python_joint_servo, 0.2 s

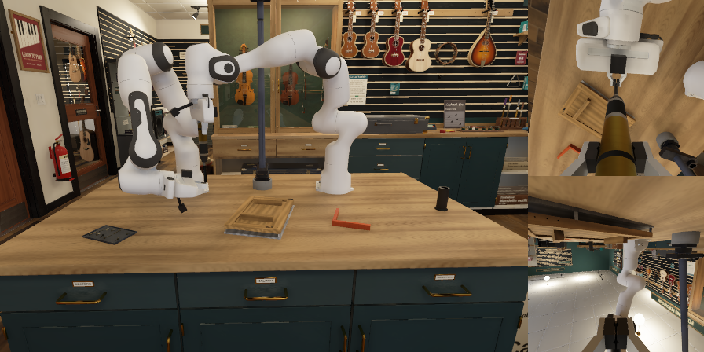R joints -39 25 30 142 53 79 21, 403 -228 139, -34 93 -17, -94 -34 0, 2. L joints 29 26 38 88 -16 72 3, 400 -216 343, 0 0 -100, -91 -40 0, 31. Camera 1476 -18 463, -97 2 -26, 2 100 -1
right.servo_j([-0.683, 0.430, 0.530, 2.473, 0.931, 1.387, 0.362])
right.gripper.move(0.002)
left.servo_j([0.506, 0.447, 0.657, 1.528, -0.279, 1.262, 0.048])
left.gripper.move(0.031)

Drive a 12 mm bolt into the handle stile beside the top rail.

right.servo_j([-0.684, 0.427, 0.530, 2.474, 0.932, 1.389, 0.363])
right.gripper.move(0.017)
left.servo_j([0.507, 0.447, 0.657, 1.524, -0.279, 1.267, 0.048])
left.gripper.move(0.000)
